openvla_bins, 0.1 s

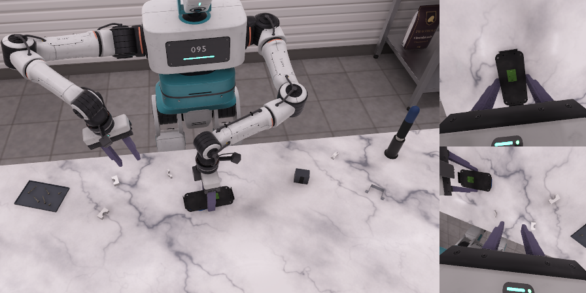R -286 38 1182, 21 56 80, -94 34 1, 48. L -36 166 1241, 0 66 75, 23 73 -64, 72. Base. Camera 1821, 0 -66 -76

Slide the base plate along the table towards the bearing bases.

119 134 137 139 153 159 96 128 128 128 128 128 128 124 128 128 128
